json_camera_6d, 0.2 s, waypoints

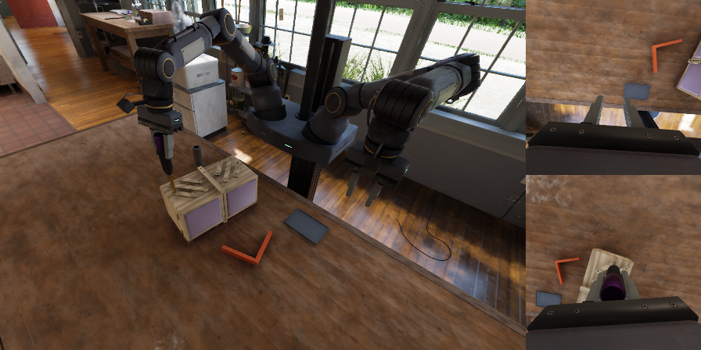R -279 -65 658, -13 85 51, -90 -32 31, 29. L 225 48 544, -5 76 65, -76 -45 47, 36. Base. Camera 725, 5 -76 -65
{"right": {"position": [-0.279, -0.065, 0.658], "rotation": [-0.426, 0.419, -0.802, -0.895, -0.322, 0.307], "gripper": 0.029}, "left": {"position": [0.225, 0.048, 0.544], "rotation": [-0.647, 0.473, -0.599, -0.761, -0.451, 0.467], "gripper": 0.036}, "base": [0.000, 0.000, 0.000]}

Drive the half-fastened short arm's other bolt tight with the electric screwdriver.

{"right": {"position": [-0.279, -0.061, 0.661], "rotation": [-0.431, 0.422, -0.798, -0.894, -0.320, 0.314], "gripper": 0.019}, "left": {"position": [0.225, 0.048, 0.544], "rotation": [-0.646, 0.472, -0.599, -0.762, -0.450, 0.466], "gripper": 0.036}, "base": [0.000, 0.000, 0.000]}
